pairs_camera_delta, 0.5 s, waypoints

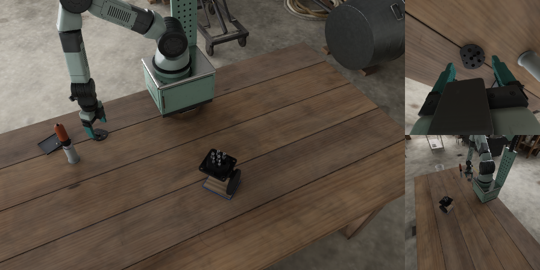R -446 -34 1386, -1 64 77, -31 73 -61, 82. Camera 1113, 2 -64 -77

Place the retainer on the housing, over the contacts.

position x=-7 y=+20 z=+25 rotation rx=+0.0 ry=-0.3 rz=-0.4 grip=-9
